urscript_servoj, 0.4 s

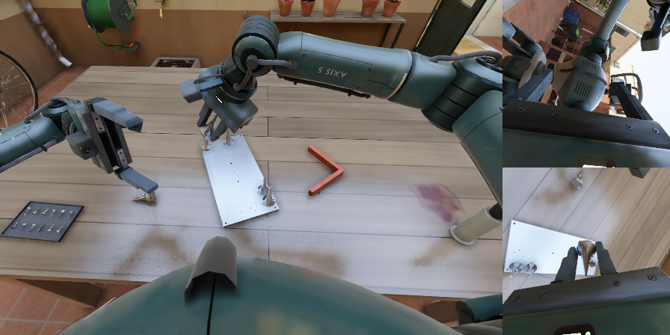R joints 87 25 -81 100 -99 68 -60, 492 32 197, 26 44 -86, 64 59 49, 32. L joints 66 51 -74 91 -12 92 8, 359 128 259, -64 -76 6, 18 -8 98, 110. Torso joints 332. Base. Camera 107 -10 497, 66 -8 -75, -13 -99 0
servoj([1.5187, 0.4327, -1.4163, 1.7369, -1.7338, 1.1908, -1.0412]) # right
rq_move(181) # right
servoj([1.1493, 0.8847, -1.2891, 1.5836, -0.2037, 1.6019, 0.1474]) # left
rq_move(0) # left
set_torso([0.332])
set_base([0.000, 0.000, 0.0000])

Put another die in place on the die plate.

servoj([1.4676, 0.3386, -1.4892, 1.4002, -1.6817, 1.3305, -0.7416]) # right
rq_move(197) # right
servoj([1.1274, 1.0003, -1.2697, 1.6752, -0.1828, 1.6270, 0.1434]) # left
set_base([0.000, 0.000, -0.0002])
